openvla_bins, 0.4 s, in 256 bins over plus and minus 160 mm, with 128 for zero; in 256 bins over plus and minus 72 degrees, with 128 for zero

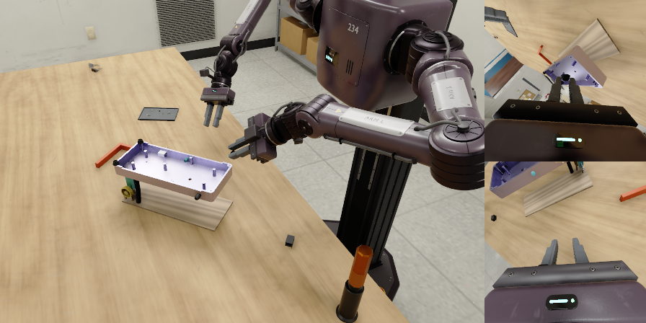R -105 -130 1292, -23 96 -14, -82 -11 56, 29. L -21 -27 992, -73 32 61, 6 91 -40, 15. Base. Camera 782, 0 -80 -60

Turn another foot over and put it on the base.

127 99 195 169 165 124 74 113 171 91 83 128 124 0 128 128 128
